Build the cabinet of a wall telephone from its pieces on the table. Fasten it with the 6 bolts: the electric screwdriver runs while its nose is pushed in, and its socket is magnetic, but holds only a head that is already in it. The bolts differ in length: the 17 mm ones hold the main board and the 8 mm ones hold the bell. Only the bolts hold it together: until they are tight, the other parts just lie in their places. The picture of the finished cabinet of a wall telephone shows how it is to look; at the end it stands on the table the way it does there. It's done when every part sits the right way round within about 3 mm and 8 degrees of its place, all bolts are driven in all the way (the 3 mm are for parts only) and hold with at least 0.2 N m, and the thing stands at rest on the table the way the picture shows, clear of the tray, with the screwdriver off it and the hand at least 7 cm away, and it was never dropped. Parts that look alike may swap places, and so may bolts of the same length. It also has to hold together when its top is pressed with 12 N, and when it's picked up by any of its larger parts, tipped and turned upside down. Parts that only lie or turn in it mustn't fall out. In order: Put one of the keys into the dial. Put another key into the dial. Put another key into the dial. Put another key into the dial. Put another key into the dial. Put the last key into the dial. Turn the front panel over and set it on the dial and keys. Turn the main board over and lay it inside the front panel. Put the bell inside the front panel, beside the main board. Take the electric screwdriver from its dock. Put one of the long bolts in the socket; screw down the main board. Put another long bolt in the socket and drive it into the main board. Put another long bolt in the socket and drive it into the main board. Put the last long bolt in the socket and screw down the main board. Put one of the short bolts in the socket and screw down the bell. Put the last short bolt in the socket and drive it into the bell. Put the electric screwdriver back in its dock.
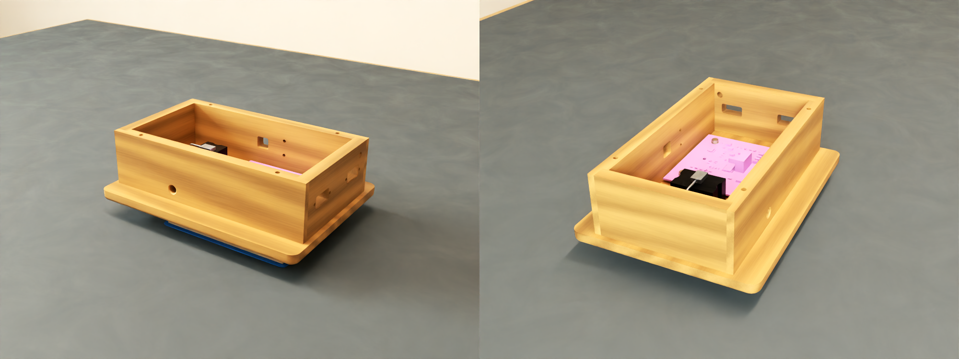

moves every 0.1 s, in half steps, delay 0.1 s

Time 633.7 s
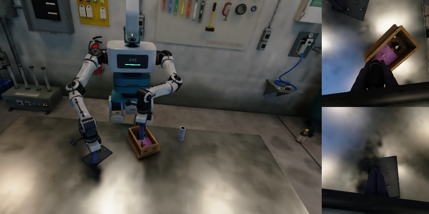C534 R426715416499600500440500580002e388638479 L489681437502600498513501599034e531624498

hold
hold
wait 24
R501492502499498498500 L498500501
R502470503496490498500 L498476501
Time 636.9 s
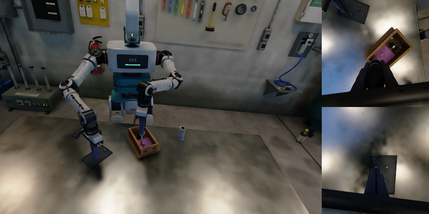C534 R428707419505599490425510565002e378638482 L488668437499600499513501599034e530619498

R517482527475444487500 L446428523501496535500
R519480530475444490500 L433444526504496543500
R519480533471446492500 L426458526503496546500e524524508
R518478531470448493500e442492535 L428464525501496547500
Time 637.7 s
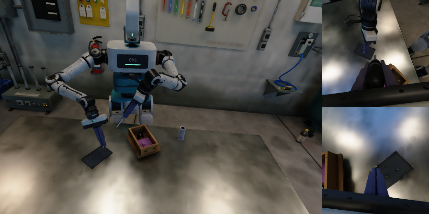C534 R436698432535586463407529479002e351638497 L464651446451587501507503600034e537624500

R517476527459456503500 L498502501
R518476529457456504500
R518476529456458505500
R518476529454460506500
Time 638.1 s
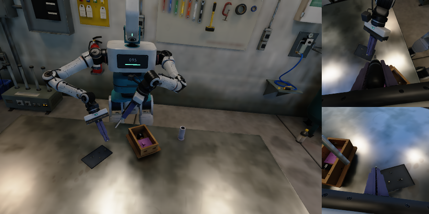C534 R440692438549571450422510439002e341636506 L463652446451587500507504600034e537626500

R518474529455460507500
R517476527455462507500
R516480525457466506500
R512484523465474505500
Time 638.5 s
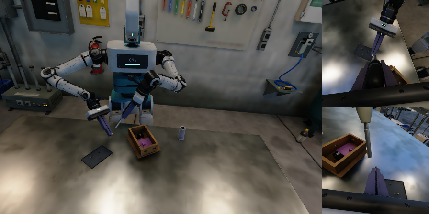C534 R444688443559558444440485421002e337635511 L463652446451587500507504600034e537626500

R508488516476482503500
hold
hold
hold
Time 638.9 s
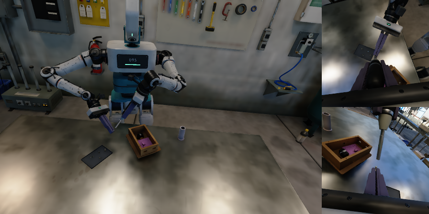C534 R445686446564551443449472418002e335635514 L463652446451587500507504600034e537626500

R498500501
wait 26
R501494502
R501486502
R503482501
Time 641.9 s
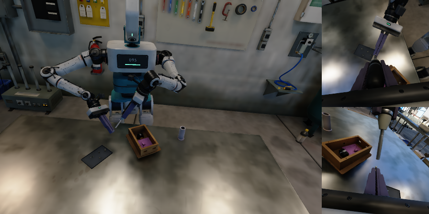C534 R445685446564551443449472418002e335634514 L463652446451587500507504600034e537626500

R507482500
R510482501
R510484501
R507488503
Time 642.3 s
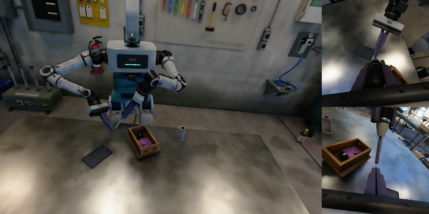C534 R446681446564551443449472419002e335633513 L463652446451587500507504600034e537626500

R501492502
R500494500
R499496498
hold
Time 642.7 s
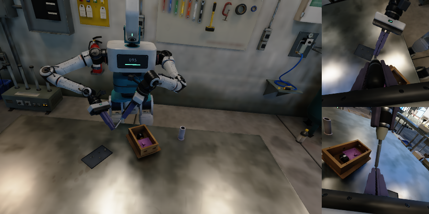C534 R447679447564551443449472419002e335633513 L463652446451587500507504600034e537626500

R502498499
R502500499
R503500501
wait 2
R502498503 L498498501
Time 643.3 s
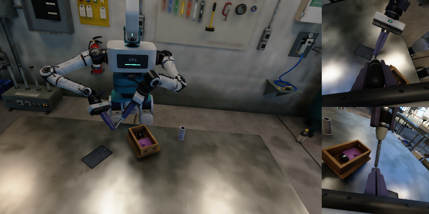C534 R447679446564551443449472419002e335633512 L463652446451587500507504600034e537626500

R502496503
L500498500506490501500
R502494499 L500498500517470501500
L501500502529450501500
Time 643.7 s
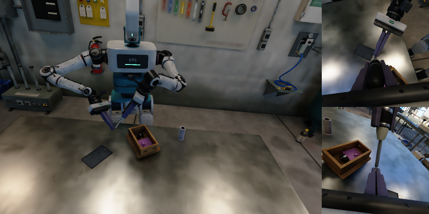C534 R447679447564551443449472419002e335633512 L463652446451587500501500600034e537626500

L501500502538434500500
L500500500542428499500
R500498500 L498500501544426498500
L498498501544424498500
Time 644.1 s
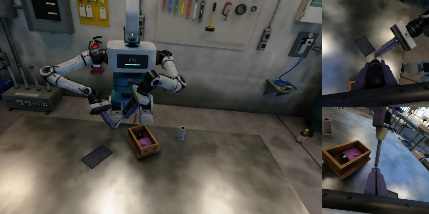C534 R447679447564551443449472418001e335633512 L464651446451587501454473585034e537627500

L498500501545422500500
L500500500533444500500
L500498500510482501500
L500498500496506500500
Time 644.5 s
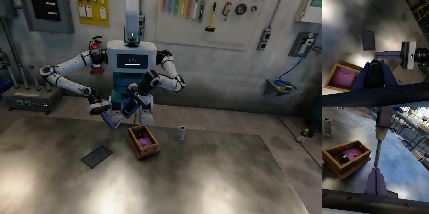C534 R447679447564551443449472418001e335633512 L463651446451587501423456547034e536627500

hold
L500498500
hold
hold
hold
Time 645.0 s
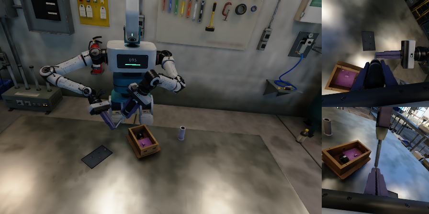C534 R447679447564551443449472419002e335633512 L463651446451587501425457550034e536627500

R500500500
R502502499
R501504497
R500504500
R501504502
R500500504
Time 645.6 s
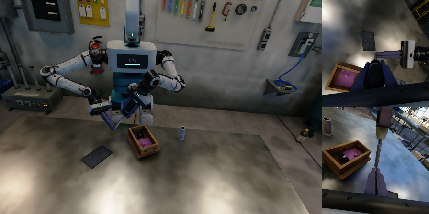C534 R448679446564551443449472418002e335633512 L463651446451587501425457550034e536627500

R498498504
R495498503
R496496500
R498496497
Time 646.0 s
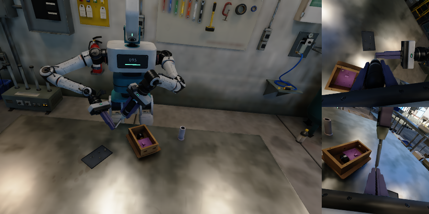C534 R447679447564551443449472419002e335633513 L463651446451587501425457550034e536627500

R500498496
R501500497
R502500499
R504502500
